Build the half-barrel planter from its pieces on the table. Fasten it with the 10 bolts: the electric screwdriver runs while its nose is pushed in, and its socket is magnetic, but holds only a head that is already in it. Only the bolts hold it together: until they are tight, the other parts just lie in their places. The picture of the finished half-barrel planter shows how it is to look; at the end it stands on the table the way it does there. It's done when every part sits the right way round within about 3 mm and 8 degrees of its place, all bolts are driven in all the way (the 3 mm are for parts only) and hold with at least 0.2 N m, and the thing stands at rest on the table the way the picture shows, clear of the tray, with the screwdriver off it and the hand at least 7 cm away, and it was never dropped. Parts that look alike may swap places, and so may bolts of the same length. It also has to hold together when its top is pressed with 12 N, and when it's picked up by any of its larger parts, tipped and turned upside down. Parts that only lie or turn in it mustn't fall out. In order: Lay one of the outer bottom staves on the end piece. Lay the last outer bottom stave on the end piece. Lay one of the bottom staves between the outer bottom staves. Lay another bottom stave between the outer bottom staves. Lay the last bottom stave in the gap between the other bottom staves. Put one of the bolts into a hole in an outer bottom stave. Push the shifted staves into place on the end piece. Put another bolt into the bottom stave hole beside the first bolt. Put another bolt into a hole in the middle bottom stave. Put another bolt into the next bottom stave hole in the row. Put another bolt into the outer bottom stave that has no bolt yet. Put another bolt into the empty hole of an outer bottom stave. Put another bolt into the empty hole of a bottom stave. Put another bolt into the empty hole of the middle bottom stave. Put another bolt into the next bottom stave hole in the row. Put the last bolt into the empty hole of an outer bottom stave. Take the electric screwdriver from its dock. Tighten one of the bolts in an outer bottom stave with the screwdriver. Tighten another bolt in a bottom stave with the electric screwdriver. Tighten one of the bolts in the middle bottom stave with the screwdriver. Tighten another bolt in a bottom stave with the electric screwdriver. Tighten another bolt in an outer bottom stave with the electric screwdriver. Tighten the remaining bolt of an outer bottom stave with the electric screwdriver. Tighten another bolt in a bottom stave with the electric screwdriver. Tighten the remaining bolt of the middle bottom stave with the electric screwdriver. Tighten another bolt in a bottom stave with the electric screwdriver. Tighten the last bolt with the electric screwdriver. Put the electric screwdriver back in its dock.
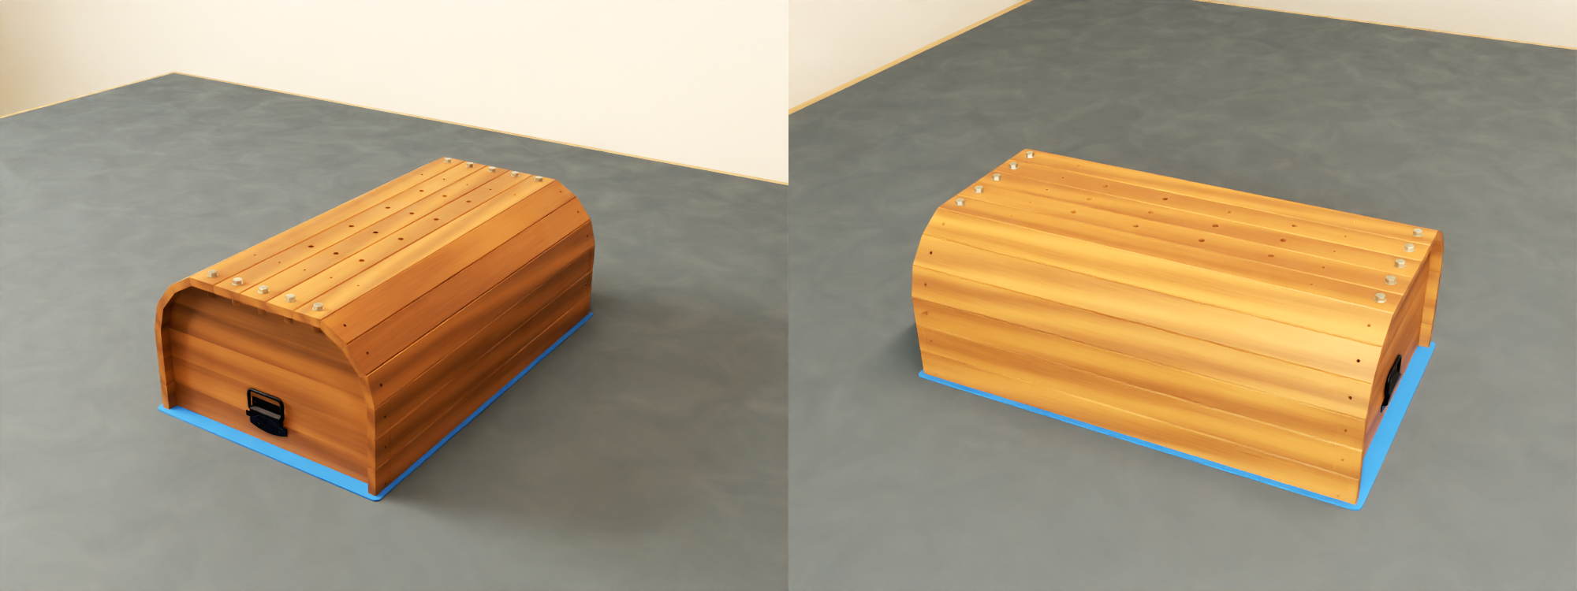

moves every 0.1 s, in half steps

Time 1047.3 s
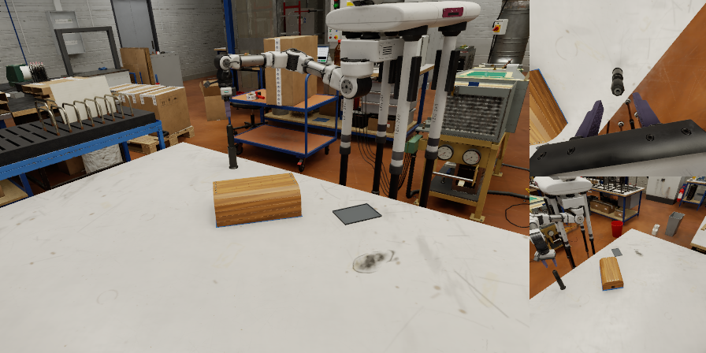C525 R452597635499600500485500599052e534545674

hold
hold
hold
hold
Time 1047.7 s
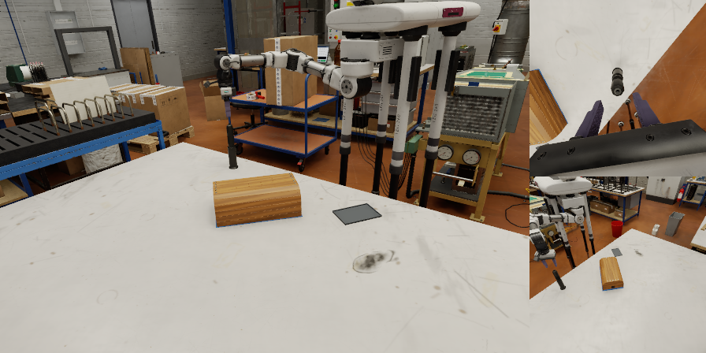C525 R452597635499600500485500599052e534545674

hold
hold
hold
hold
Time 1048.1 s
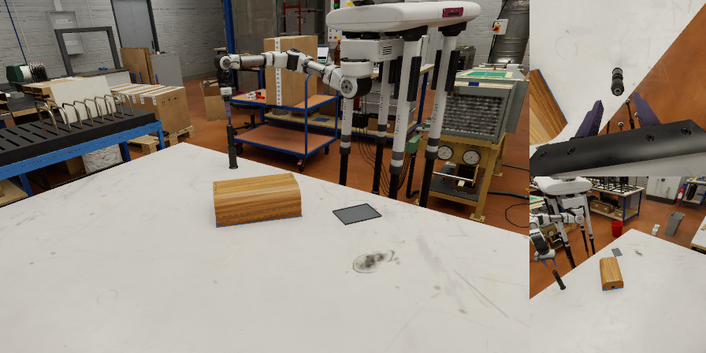C525 R452597635499600500485500599052e534545674

done
